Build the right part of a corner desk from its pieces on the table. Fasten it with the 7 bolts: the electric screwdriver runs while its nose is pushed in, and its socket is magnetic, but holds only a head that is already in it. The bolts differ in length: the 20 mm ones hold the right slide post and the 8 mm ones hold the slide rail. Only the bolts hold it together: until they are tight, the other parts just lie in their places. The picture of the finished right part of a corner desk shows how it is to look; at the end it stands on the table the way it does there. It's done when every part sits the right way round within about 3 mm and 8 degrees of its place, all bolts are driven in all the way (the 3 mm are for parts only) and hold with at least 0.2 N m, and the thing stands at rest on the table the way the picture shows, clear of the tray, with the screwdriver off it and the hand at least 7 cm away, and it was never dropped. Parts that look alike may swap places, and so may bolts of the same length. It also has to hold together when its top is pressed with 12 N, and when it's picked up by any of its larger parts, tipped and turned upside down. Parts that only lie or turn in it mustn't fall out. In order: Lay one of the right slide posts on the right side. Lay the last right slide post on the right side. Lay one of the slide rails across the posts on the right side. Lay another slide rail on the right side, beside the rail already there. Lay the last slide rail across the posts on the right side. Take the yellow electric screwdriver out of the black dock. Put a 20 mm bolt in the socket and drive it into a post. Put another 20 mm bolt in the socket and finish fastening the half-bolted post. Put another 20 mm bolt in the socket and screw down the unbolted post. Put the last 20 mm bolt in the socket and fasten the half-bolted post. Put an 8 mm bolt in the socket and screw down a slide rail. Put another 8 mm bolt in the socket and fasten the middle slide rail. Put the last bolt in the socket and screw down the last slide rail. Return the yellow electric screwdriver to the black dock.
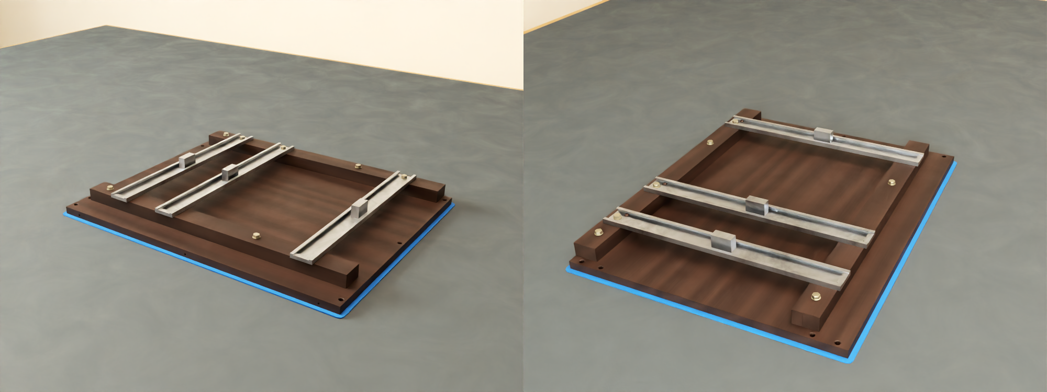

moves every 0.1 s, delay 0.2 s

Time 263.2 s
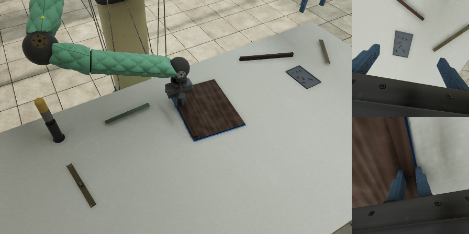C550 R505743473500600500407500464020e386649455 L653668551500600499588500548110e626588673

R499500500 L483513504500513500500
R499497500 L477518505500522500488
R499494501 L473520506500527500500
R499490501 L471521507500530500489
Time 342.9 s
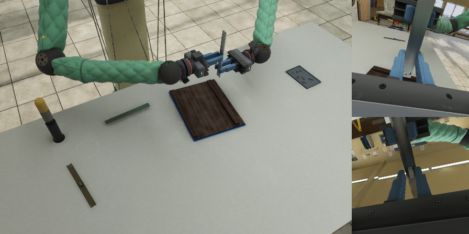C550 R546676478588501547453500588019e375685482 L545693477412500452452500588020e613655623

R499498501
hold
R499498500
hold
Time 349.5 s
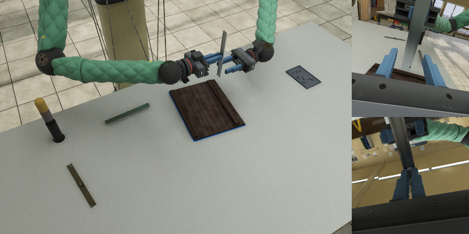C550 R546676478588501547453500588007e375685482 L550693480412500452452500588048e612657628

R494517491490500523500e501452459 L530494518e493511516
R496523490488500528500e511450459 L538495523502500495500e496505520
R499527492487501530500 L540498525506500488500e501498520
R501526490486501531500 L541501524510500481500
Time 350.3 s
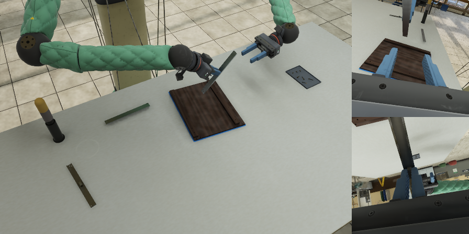C550 R545694471565567535456496590007e382649455 L579693496416528454452500588048e616651646

R500527491485502530500 L525506514515501472500
R501527492485502529500 L525506514515500471500
R501525493487502526500 L523506514515500471500
R501521496490502520500 L522506513515500472500
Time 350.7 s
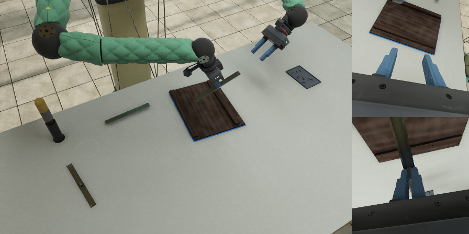C550 R545708465525596513461498592007e409635450 L592697503440573467452500588048e624631647

R501517498494501512500 L521506512515500472500
R500510500498500505500 L518505511515500472500
R499503501 L515503510514500474500
L510503507511501481500
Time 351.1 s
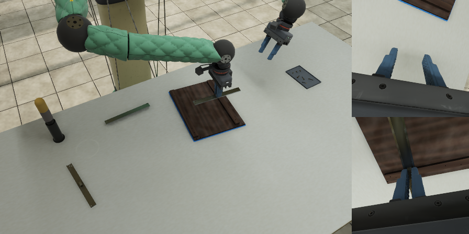C550 R546718463500600500464500593007e423632452 L602700509475596486452500588048e626626641

L507504505507501487500
L504503503504500493500
L501500502
hold
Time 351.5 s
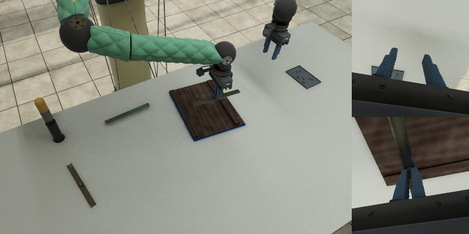C550 R546718463500600500463500593007e423633452 L607702512499600499452500588048e626626636

hold
hold
hold
hold
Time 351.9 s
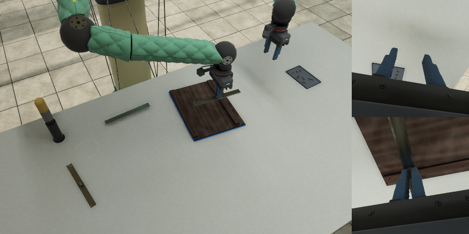C550 R546718463500600500463500593007e423633452 L608702512500600500452500588048e626626636

hold
hold
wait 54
R497502495
R495508488
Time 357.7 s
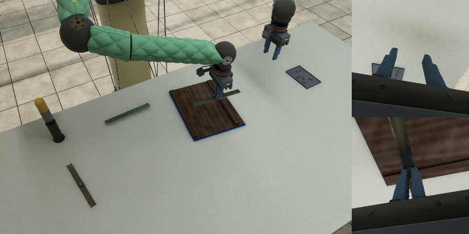C550 R546718463500600500463500593007e423633452 L607702512500600500452500588048e626626636

R494513480
R494517473499500500500
R494520470
R494522473
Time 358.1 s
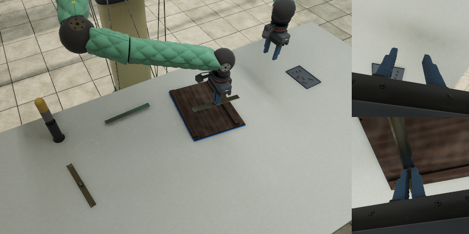C550 R545724455500600500463500593007e422634452 L607702512500600500452500588048e626626636

R495521483
R497520494
R498516500
R498512501
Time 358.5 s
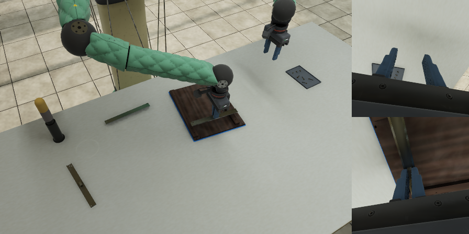C550 R543734447500600500463500593007e423638454 L607703512500600500452500588048e626626636

R498507501500501500500
R499504501
R499502501500500500500
hold
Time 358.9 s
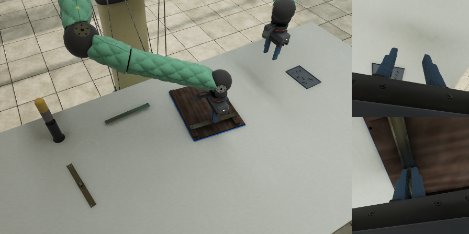C550 R543738447499600500464500593007e423640455 L607702512500600500452500588048e626626636

hold
R499500501
R498500501
R498500500
hold
R499500499
R500500500
hold
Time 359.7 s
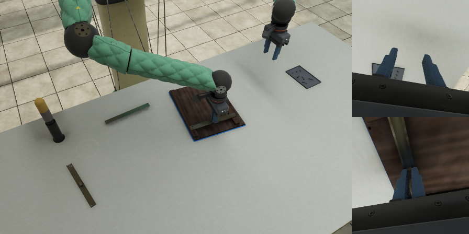C550 R543738447499600500464500593007e423641455 L607702512500600500452500588048e626626636

hold
R499500501
hold
R499501501
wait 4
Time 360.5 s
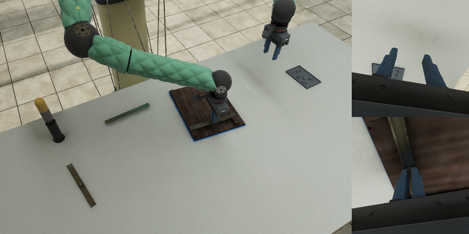C550 R543738447499600499464500593007e423641455 L607702512500600500452500588048e626626635

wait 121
R499501500500500500515
hold
hold
hold
hold
R498496501 L498498501
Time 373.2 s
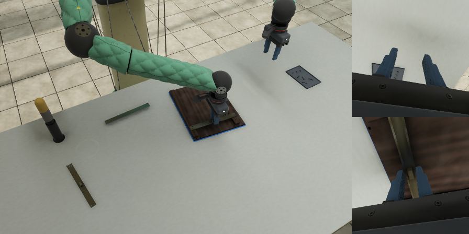C550 R543739447499600500464500593022e424641455 L607703512500600500452500588048e626626635

R498494501
R499491501
R498489501
R496484501
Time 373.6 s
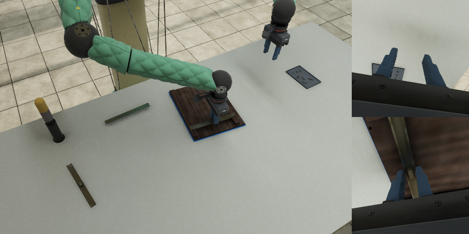C550 R543737447499600499464500593022e423640455 L607702512500600500452500588048e626626636

R492480502500500500504
R481474505500499500500
R468472508500499500505
R460475511500498500500
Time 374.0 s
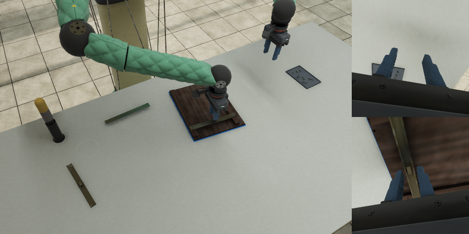C550 R539730448499600499463500593026e418636452 L607703512500600500452500588048e626626636

R455479513500497500506
R454484514500497500500
R453486514501498500506
R451489515501497500500
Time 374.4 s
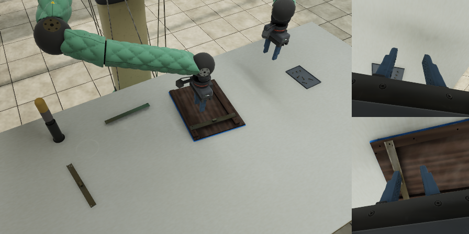C550 R522721453500600498460501592037e399631447 L607702512500600500452500588048e626626636

R451491514501497500504e462492498
R451493514500497501500
R452494514500497501504
R451497515501497500500
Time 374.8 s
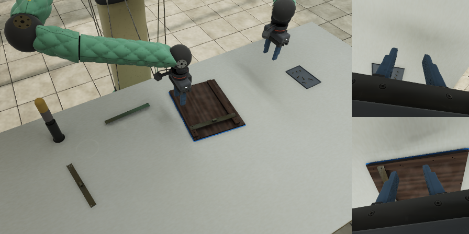C550 R501717459500600499456501590047e380627446 L607703512500600500452500588048e626626636

R451498515501497500500
R451499515
R452500514500497501500
R455503513500497500500
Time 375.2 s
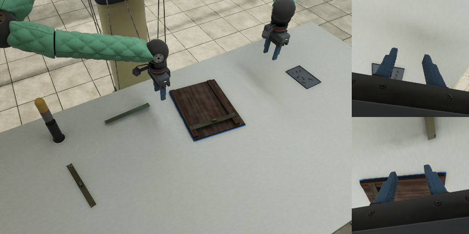C550 R483716464500600499453501588051e365625448 L607702512500600500452500588048e626626636

R461507513501497500504
R473510509e484499506
R484511505500499500500
R493506502500499500497
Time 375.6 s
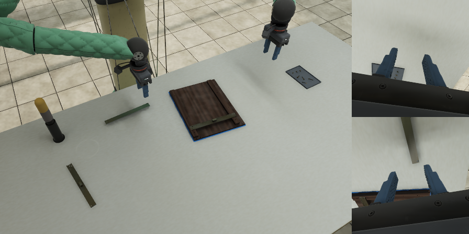C550 R464719469500600500449500586055e346623452 L607702512500600500452500588048e626626636

R497502502
hold
hold
hold
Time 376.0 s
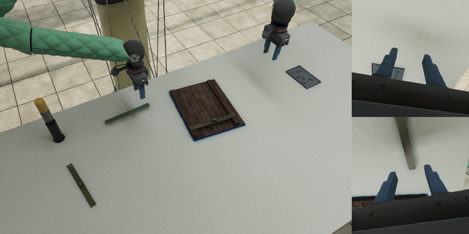C550 R463721470500600500449500586052e345624453 L607703512500600500452500588048e626626635

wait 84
R499501500500500500496
R499509500
R500518500500500500488
R499526499
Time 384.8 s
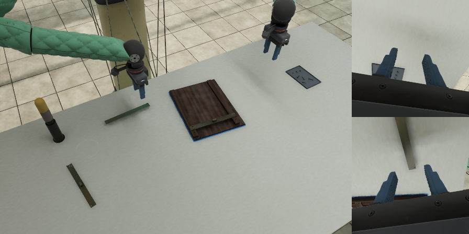C550 R463721470500600500449500586052e345624453 L607703512500600500452500588048e626625636

R498530499500500500486
R498530499
R498526499
R499523500
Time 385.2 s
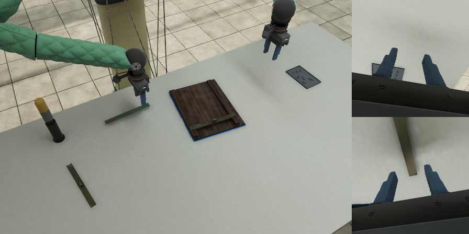C550 R463733469499600500448500586038e348630454 L607703512500600500452500588048e626626636

R500518501e510509499
R499513501
R499507501
R499503501
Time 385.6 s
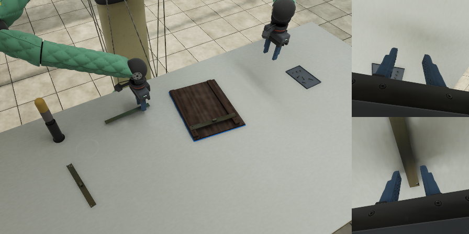C550 R463742469499600500448500586038e350634455 L607703512500600500452500588048e626626636

hold
hold
R499499500500500500462
hold
hold
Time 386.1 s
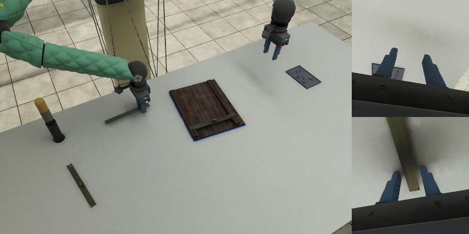C550 R463745469500600500448500586038e350635455 L607703512500600500452500588048e626626636

hold
hold
hold
hold
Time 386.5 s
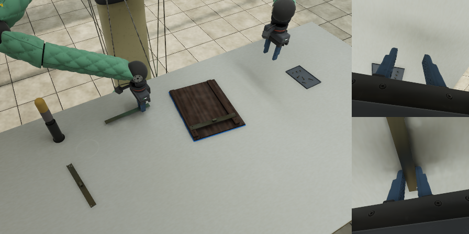C550 R463745469499600500448500586020e350635455 L607703512500600500452500588048e626626636

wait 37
R499498501 L498498500
R499495501 L490496499498501500500
R499490500 L480494497495502501500
R502480500 L467492495488505502500
R506471499 L457489492481509503503e499501513
R513464498502501500500 L451487491477510502500
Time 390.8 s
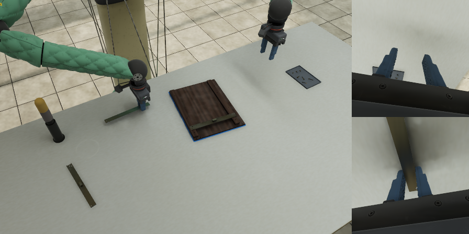C550 R464740469500600500448500586020e349633454 L599701510498600491455507589048e626626638

R520458496506503499500 L447486489475511502500
R527458497512506498500 L446487489474511502500
R532460497518508497500 L446486488473510501495
R536462498522510498500e523497492 L446485488473509500500e495515508
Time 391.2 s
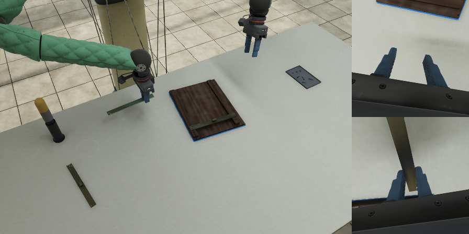C550 R472724468501600509453493588020e352628452 L578696505492591459469537587051e625628646

R537464499525511498500 L446484489473509499500
R539464498527512499500 L446483489473509498500
R540465498529512500500 L445483489472508497500
R542465498530511501500 L446483489472507496500
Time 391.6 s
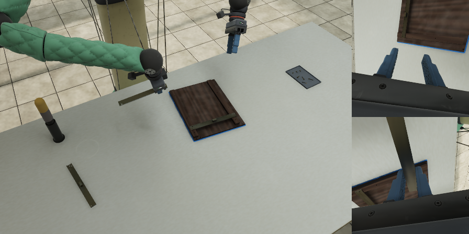C550 R488709467507590543467462586020e361628449 L556690500487569429480569570046e622635650

R541465498531511502500 L448485489472506496500e472555500
R540465499532510504500 L446485486471506495500
R538466500533509505500 L446484484471505494500
R537469501533508506500 L450484483471503494500e439581500
